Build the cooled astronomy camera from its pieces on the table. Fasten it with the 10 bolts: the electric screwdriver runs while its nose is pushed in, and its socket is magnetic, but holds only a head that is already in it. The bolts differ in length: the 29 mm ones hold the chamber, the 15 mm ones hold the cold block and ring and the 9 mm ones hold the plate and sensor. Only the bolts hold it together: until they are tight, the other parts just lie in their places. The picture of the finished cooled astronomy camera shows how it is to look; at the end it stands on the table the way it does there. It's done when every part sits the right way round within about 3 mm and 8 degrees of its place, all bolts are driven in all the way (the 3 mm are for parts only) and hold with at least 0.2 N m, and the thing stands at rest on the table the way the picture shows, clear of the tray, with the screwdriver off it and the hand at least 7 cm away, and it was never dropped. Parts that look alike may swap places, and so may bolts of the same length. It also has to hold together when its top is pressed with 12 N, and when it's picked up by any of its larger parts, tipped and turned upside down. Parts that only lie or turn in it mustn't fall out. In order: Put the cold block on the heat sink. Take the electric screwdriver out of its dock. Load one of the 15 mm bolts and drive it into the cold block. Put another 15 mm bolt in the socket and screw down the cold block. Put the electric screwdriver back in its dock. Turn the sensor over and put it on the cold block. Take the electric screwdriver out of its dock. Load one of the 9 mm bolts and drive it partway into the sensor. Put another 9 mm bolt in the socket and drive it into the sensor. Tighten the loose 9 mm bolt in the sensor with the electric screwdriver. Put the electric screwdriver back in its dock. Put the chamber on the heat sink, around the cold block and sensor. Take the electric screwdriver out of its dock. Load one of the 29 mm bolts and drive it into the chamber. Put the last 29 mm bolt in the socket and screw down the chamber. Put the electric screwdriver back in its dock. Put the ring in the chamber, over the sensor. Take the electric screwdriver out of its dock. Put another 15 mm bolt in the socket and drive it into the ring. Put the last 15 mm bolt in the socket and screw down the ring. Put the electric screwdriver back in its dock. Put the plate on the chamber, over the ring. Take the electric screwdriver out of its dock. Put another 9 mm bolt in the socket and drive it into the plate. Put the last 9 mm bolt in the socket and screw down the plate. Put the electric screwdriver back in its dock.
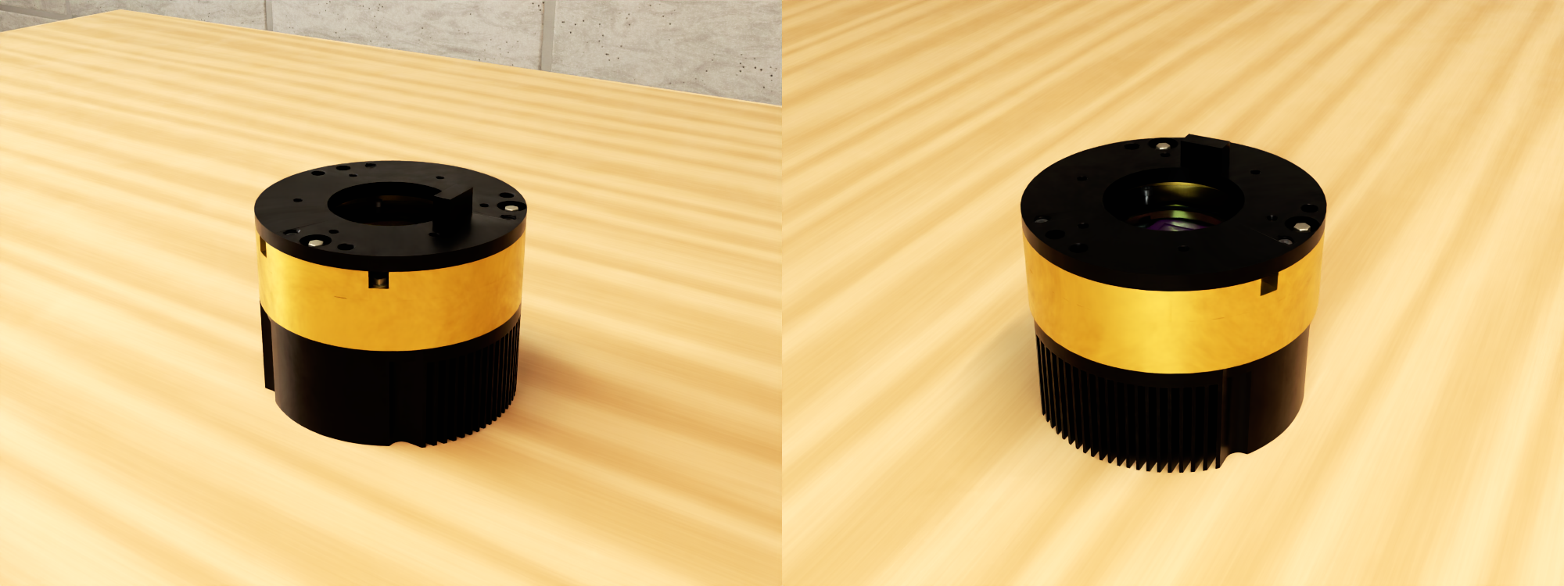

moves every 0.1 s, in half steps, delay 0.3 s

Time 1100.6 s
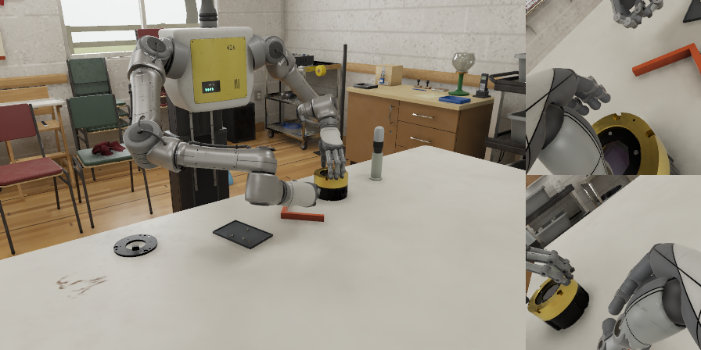C520 R525624542503543590599510492000t518540623i519562624m507547580r489543571e419582530 L551627594497600493484506599104t508520628i525378629m507378629r488377626e563604705

hold
hold
hold
hold
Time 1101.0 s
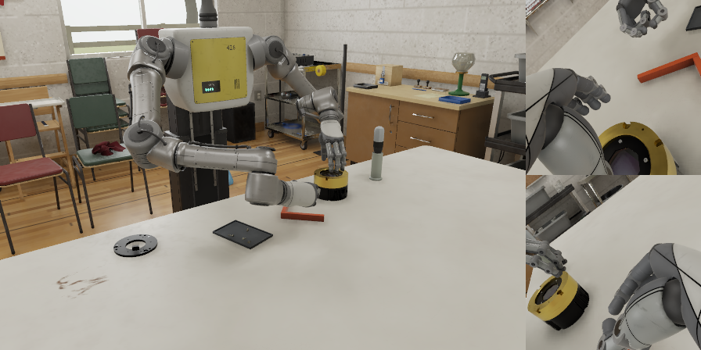C520 R525624542503542590599510492000t518540623i519562624m507547580r489543571e419582530 L551620594497600493484506599104t508520628i525378629m507378629r488377626e566602703

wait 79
Lt500499501i500501502
Lt500496503i500505503m500503502r500502501
Lt501492505i500508505m500507505r500505503
Lt501490504i500509504m500509505r500508505
Lt501493503m500507504r500508504
hold
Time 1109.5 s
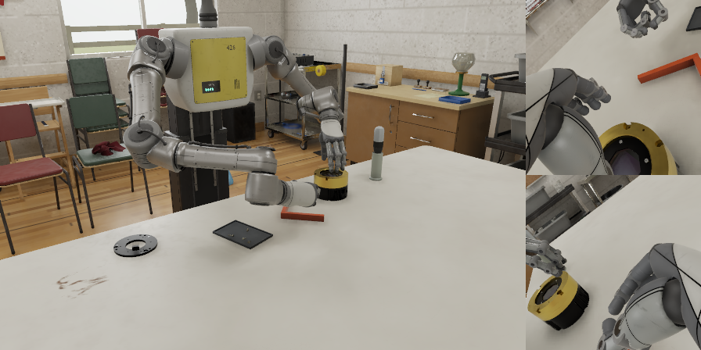C520 R525624542503543590599510492000t518540623i519562624m507547580r489543571e419582530 L551621594497600493484506599104t508519629i525379631m507378630r488377626e566602703

hold
hold
hold
hold
